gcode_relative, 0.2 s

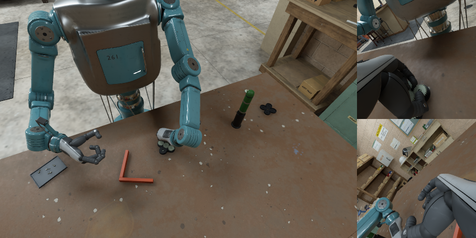R 504 -172 192, 0 100 0, 99 0 -17, 25, tips 17 19 107, 16 75 107, 6 44 74. L 486 65 14, -15 15 -98, 75 66 -1, 8, tips 18 -30 106, 18 -63 108, 6 -43 74. Base. Camera 893 -102 744, -54 28 -79, 43 90 3

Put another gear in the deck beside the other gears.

T1 G91 G1 X0.0 Y0.0 Z0.0 A0.0 B0.0 C0.0 S24.9
T2 G91 G1 X0.0 Y0.0 Z0.0 A0.0 B0.0 C0.0 S12.6
T2 M100 (thumb) -0.3 4.4 0.8
T2 M100 (index) -0.4 -4.4 0.7
